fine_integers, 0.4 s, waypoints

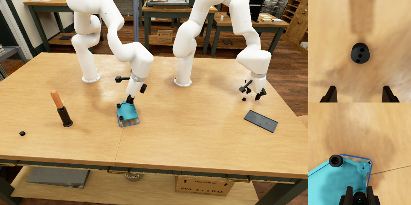R 375 20 847, -7 -33 -94, -98 21 0, 20. L 215 751 797, -10 23 -97, -92 -40 0, 64. Camera 1093 190 1427, -76 -5 -64, -7 100 1
37525,2047,84729,17889,-22249,3175,1983,21491,75134,79723,-25002,16376,3094,6437

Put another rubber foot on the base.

37540,2064,84216,17981,-22185,3191,0,21483,75129,79712,-25063,16347,2995,6436
